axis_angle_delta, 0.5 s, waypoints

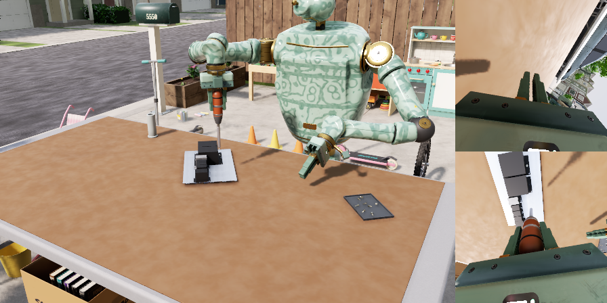R 542 -195 254, 0 1 -100, -67 74 0, 35. L 526 134 61, 78 -21 -59, 60 1 80, 8. Base. Camera 1736 634 662, -77 -51 -37, -54 84 -3

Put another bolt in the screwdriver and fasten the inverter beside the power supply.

right position: -0.4 -8.6 -1.0; rotation: 0.02 -0.01 -1.00 8.7; gripper: 0.0
left position: -0.2 5.8 -1.0; rotation: -0.57 0.49 0.65 45.0; gripper: 0.9
base: 0.0 0.0 0.0
